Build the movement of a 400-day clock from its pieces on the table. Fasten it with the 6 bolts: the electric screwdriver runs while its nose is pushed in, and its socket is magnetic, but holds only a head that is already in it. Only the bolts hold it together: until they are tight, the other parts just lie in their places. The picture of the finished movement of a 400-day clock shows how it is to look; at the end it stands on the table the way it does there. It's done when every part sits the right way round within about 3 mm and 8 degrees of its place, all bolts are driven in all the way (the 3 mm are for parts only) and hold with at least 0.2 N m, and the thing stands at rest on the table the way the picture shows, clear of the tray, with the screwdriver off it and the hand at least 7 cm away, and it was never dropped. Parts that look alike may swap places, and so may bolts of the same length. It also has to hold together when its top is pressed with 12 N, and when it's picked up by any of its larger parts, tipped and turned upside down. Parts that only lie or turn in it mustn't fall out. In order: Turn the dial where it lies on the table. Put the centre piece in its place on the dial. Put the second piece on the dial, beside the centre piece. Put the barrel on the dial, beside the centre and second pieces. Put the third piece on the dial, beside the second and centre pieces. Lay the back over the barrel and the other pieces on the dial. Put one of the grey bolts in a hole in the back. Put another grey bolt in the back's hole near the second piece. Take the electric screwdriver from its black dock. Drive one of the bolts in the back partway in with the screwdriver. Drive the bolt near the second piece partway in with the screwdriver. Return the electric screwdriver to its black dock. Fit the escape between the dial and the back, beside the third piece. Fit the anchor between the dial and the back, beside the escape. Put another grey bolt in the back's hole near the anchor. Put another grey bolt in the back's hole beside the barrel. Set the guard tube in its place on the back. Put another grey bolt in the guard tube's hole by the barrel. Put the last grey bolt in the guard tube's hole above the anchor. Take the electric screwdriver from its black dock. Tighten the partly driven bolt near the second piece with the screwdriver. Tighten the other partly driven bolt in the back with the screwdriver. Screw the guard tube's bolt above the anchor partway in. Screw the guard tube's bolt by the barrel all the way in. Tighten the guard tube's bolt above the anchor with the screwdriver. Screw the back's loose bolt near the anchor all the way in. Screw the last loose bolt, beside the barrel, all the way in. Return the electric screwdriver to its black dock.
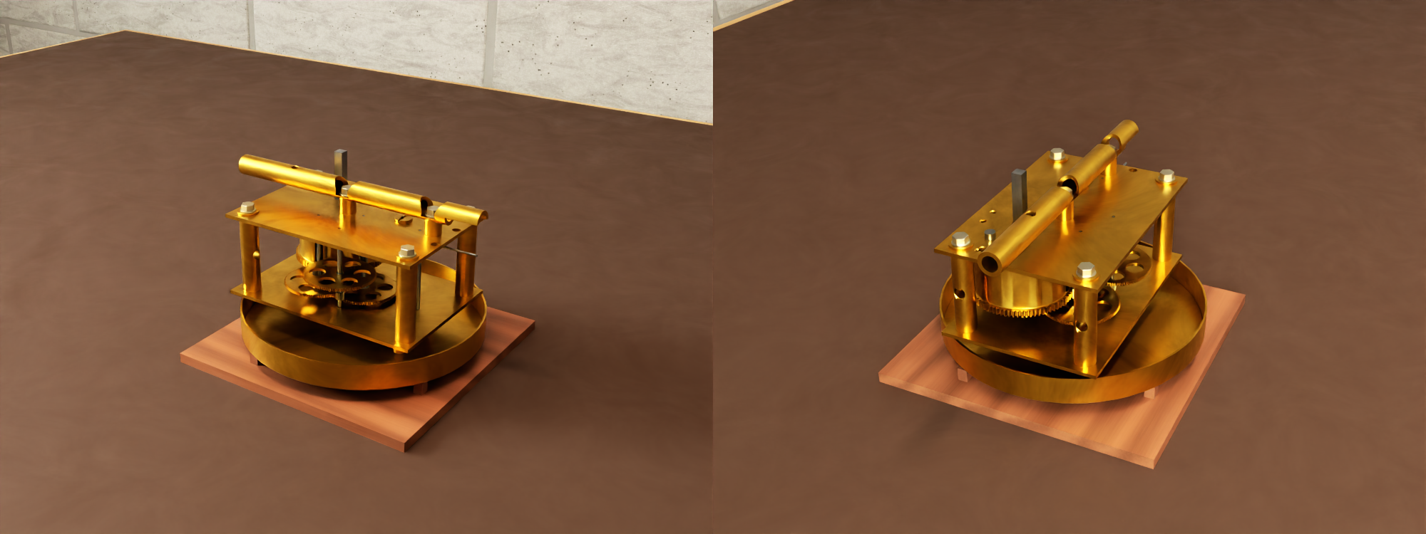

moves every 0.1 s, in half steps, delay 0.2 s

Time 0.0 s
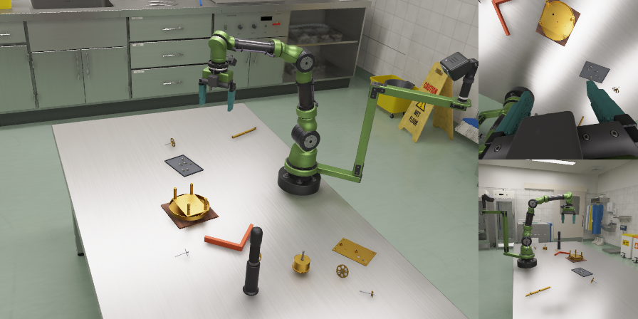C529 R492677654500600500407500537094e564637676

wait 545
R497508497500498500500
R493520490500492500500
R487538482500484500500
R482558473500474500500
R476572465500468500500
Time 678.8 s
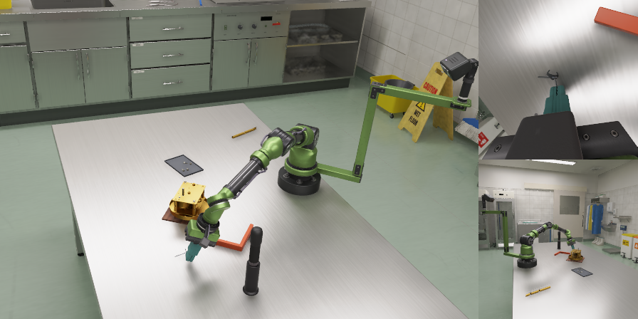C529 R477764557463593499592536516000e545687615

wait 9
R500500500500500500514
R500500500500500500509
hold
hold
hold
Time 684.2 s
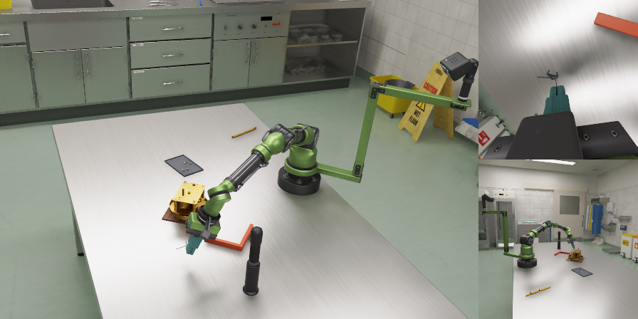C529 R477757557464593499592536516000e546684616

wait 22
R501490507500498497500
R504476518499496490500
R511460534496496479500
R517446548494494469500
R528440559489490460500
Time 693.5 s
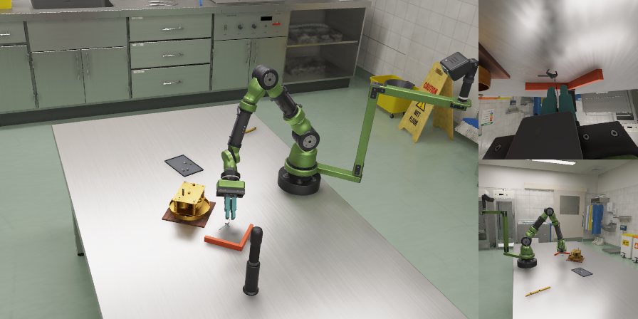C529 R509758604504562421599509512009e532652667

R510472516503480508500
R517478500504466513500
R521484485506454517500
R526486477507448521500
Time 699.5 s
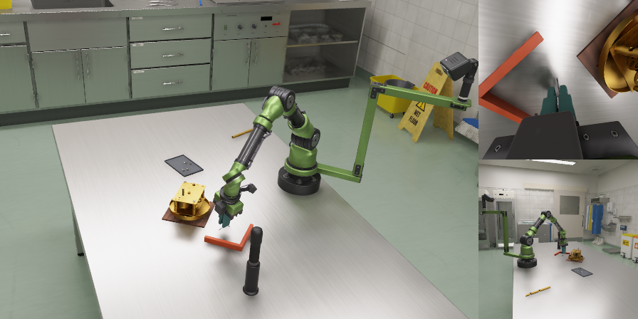C529 R504762601491597524432476569008e545658637

R500512506
R500508503
R499506501
hold
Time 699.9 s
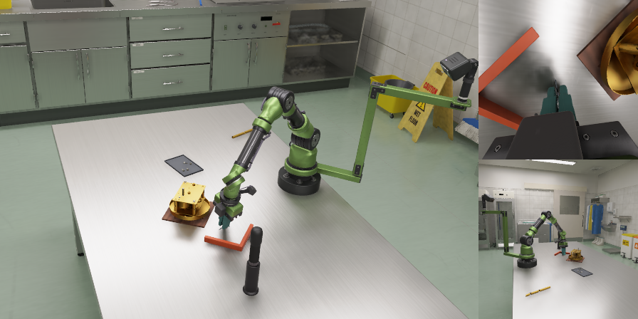C529 R504765602491597524432476569008e544659636

R500500500
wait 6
R499500499
hold
R499500499
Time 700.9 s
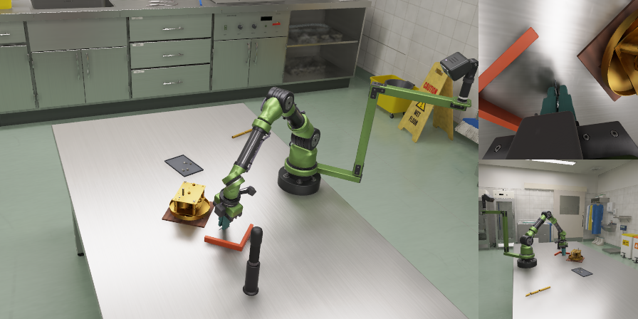C529 R504766602491597524432476569008e544659636

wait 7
R500502500
hold
R500502500
hold
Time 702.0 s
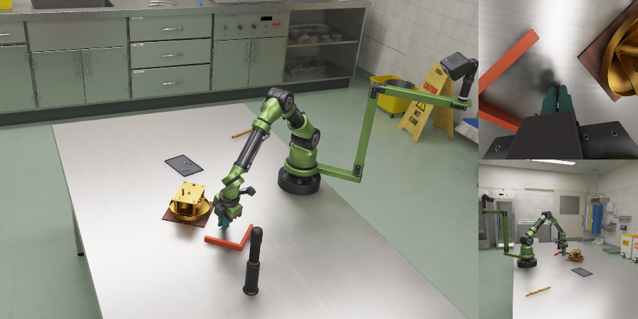C529 R503766602491597524432476569008e544660636

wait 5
R500502500
hold
R500502500
R500502500
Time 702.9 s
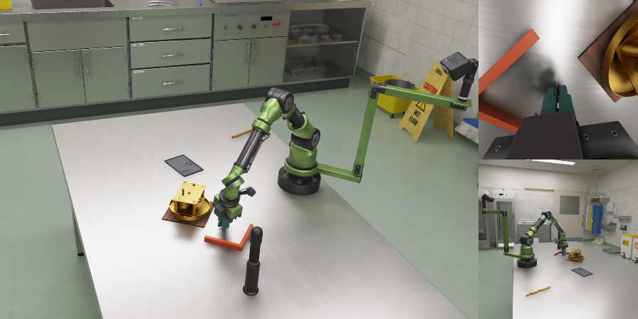C529 R503766602491597524432476569008e543660636

R500502500
R500502500
R500504500
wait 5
Re509502492
hold
R500504500500500500492
hold
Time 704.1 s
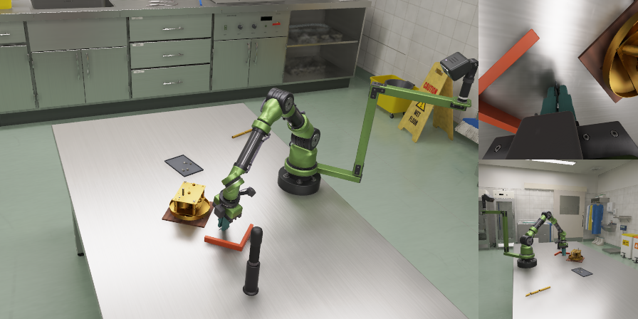C529 R503766602491597524432476569008e544660635

hold
hold
hold
hold
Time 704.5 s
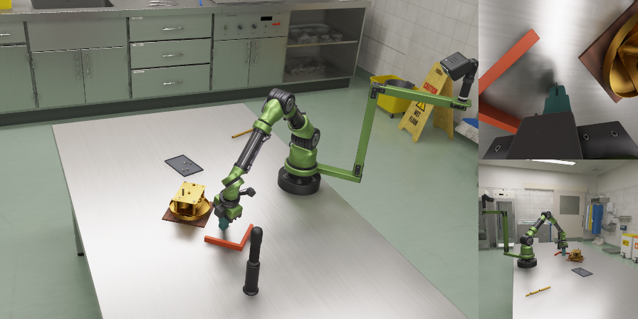C529 R503767602491597524432476569002e544660635

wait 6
R500498500
R500492500
R500482500
R500474500
R500474500
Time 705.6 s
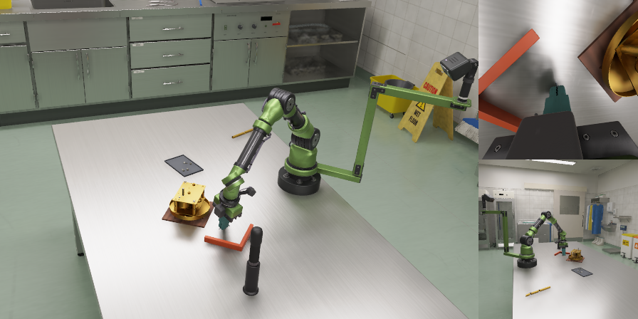C529 R503765602491597524432476569001e545660635

R499476501
R500486503
hold
R500500500
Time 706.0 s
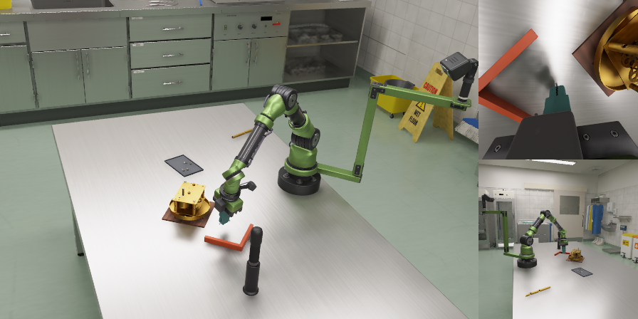C529 R503760602491597524432477569001e546657637

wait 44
R499494501499502499500
R493482507494508497500
R487466513486516494500
R482452521477526489500
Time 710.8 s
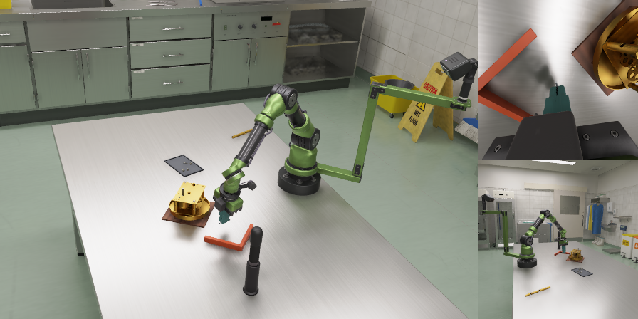C529 R503760603491597524432477570001e546657638

R477446528473536484500
R474448534469542483500
R474454537468544482500
R474464537466546480500
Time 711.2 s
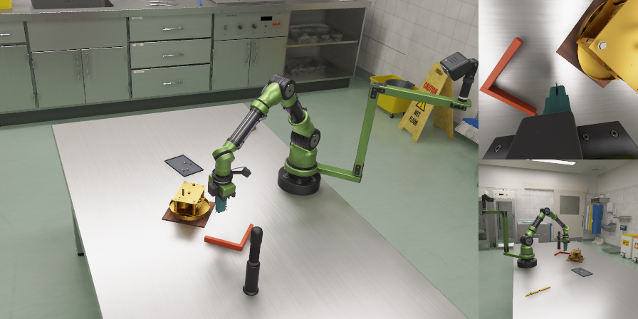C529 R499750607502600509446493584001e545651648

R474470537468544479500
R473472535468544479500
R476476535468544476500
R477484537468542476500
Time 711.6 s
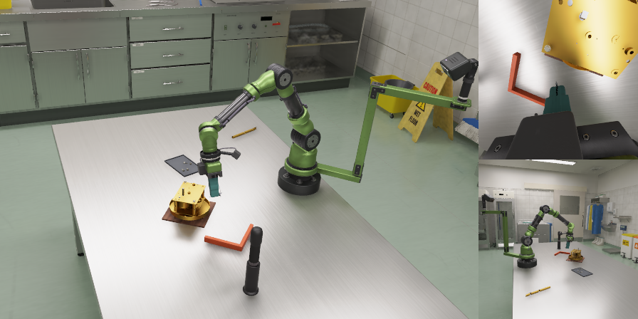C529 R494742615515597481478522595001e543647660

R477490540468542476500
R477494542466542474500e480508523
R476496544465540473500e476514507
R479502544466538472500e467520501
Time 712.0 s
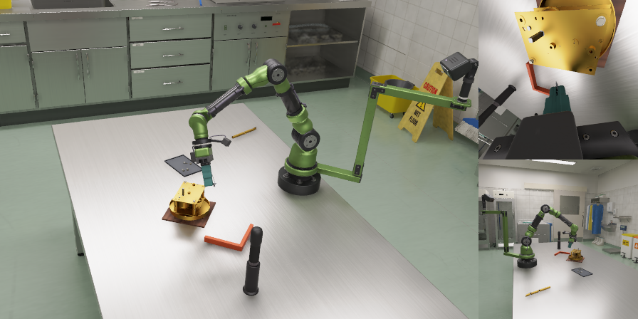C529 R488738623521585452515545588001e539647669

R481508547465538470500e460526503
R483510548463538472500e455534503
R483514548463536472500e446542503
R483518545462532470500e439554504
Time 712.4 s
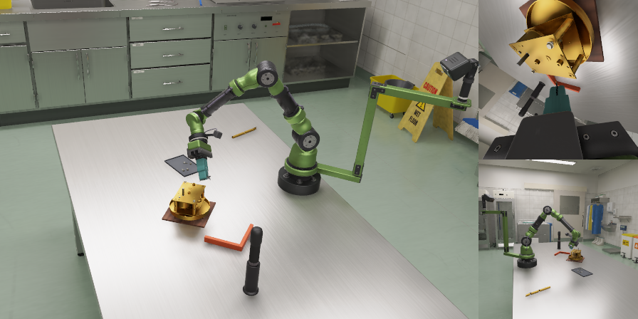C529 R484738633519565426549559564001e532651671

R484526547460530469500e432566511
R484538549460528472500e429578520
R487546541463524474500e435584522
R493548513472518480500e450574510
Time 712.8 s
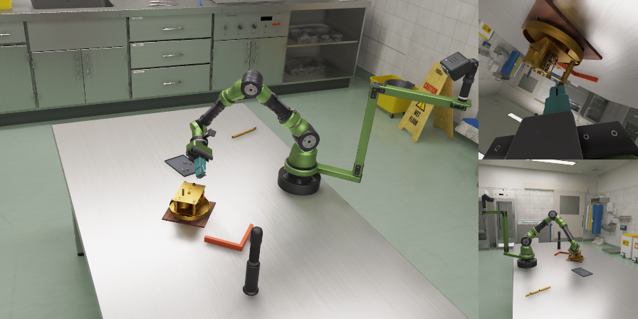C529 R480742644509537408575558531001e520662672

R497540489482512487500e469556489
R499524473e486534466
R500510472
R500504483e501506476
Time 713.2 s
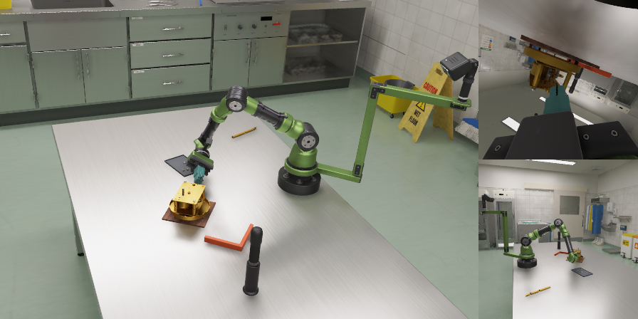C529 R478752647499516401586550507001e509678674

hold
hold
hold
hold
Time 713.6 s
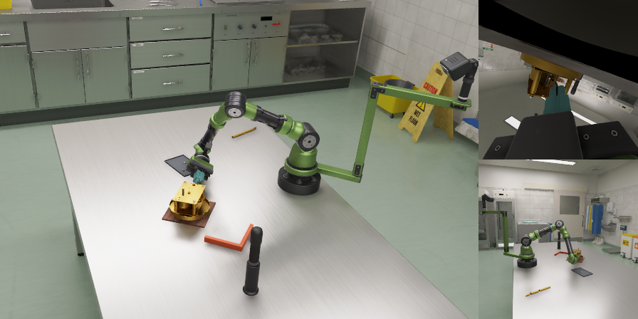C529 R478753644499515401586550507001e508680668

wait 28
R499500496
R496500493501498499500
R494500489
R496500484
R497500483
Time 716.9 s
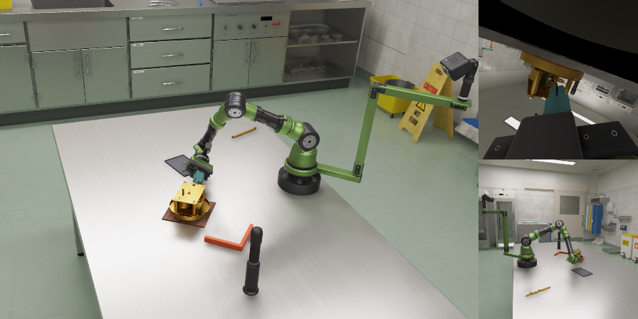C529 R478753643500516401586550508001e508680668

R497500486
R497502486
R496502484501500499500
R496500484503498500500
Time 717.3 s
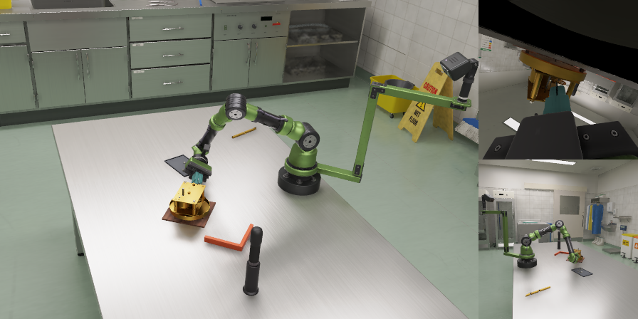C529 R477753640500516401586550508001e509680665

R497498486
R500500486
R501502484497504500500
R504502484
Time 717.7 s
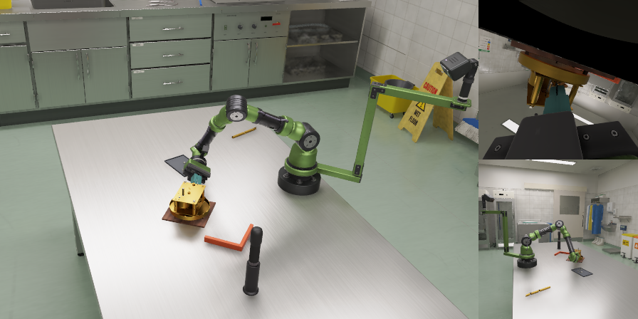C529 R476753636501517402586549510001e509681662

R507502487499502499500
R506500492
R501500496499500499500
hold
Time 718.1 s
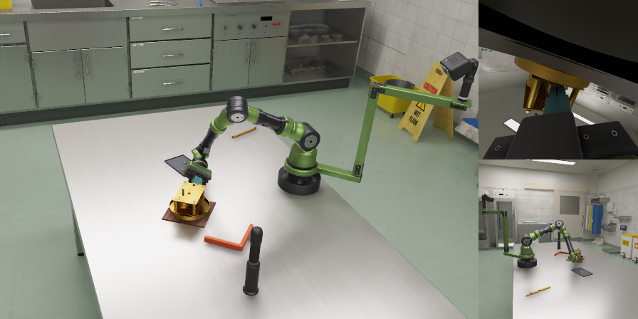C529 R477754633499516401587549507001e510681660

R500500500
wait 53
R499500501
R497500503
hold
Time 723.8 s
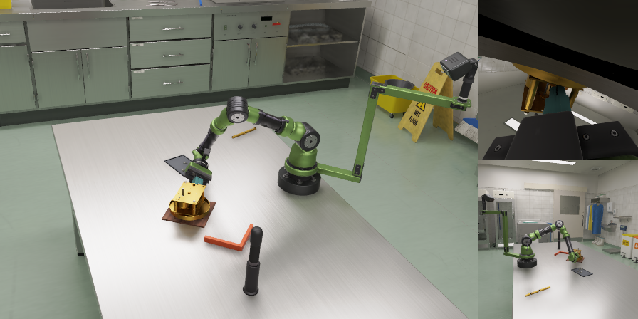C529 R477754633499515401587549507001e510681660

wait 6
R501500499
hold
R501500499
hold
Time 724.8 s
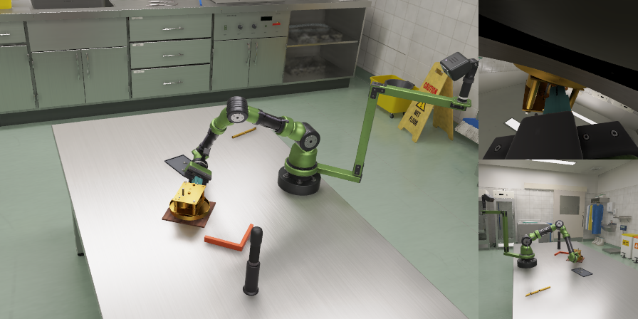C529 R477754633499515401587549507001e510681660

hold
hold
Re500492511
hold
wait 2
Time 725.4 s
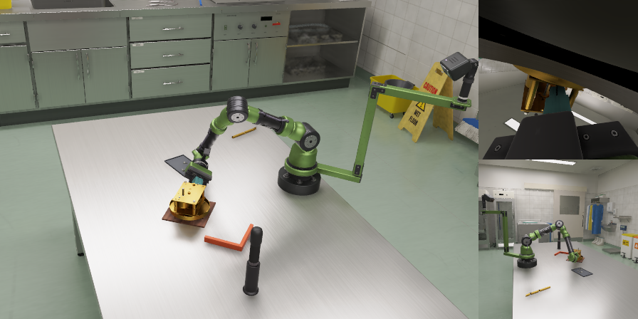C529 R477754633499515401587549507001e510680661

R500502500
hold
hold
hold
hold
